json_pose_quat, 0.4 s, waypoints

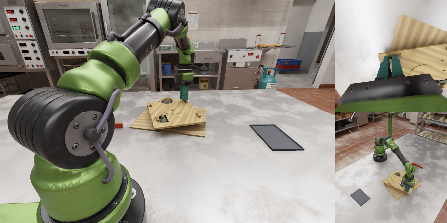R 531 -220 57, 0 0 -100, -98 -21 0, 11. Camera -174 -122 314, 90 -2 -43, -3 -100 -1
{"arm": {"position": [0.531, -0.220, 0.057], "rotation": [0.000, 0.778, -0.628, 0.001], "gripper": 0.011}}

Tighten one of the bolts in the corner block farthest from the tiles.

{"arm": {"position": [0.534, -0.220, 0.057], "rotation": [0.001, 0.611, -0.792, 0.001]}}
